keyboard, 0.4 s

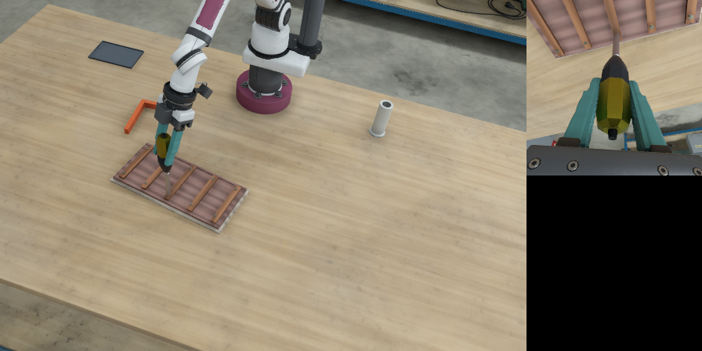R -151 852 797, -23 95 -21, 67 0 -74, 33. Camera 1781, 7 75 66, 100 -9 0

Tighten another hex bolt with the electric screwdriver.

> f2 w1 x10
